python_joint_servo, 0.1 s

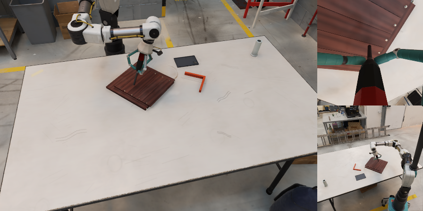R joints 74 73 -68 99 -107 113 -45, 426 -473 872, -23 -30 -93, -33 -87 36, 18, tips 0 -15 166, 13 7 166, -14 8 166. Torso joints 294. Base. Camera 903 -1391 1783, -23 61 -76, 93 36 1
arm.servo_j([1.296, 1.269, -1.193, 1.730, -1.862, 1.965, -0.787])
arm.gripper.move(0.018)
arm.move_thumb(0.000, -0.015, 0.166)
arm.move_index(0.013, 0.007, 0.166)
arm.move_middle(-0.014, 0.008, 0.166)
torso.move(0.294)
base.move(0.000, 0.000, 0.000)

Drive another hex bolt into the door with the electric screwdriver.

arm.servo_j([1.309, 1.157, -1.164, 1.691, -1.830, 1.960, -0.485])
arm.gripper.move(0.003)
arm.move_thumb(0.000, -0.003, 0.160)
arm.move_index(-0.001, -0.001, 0.157)
arm.move_middle(0.001, -0.002, 0.156)
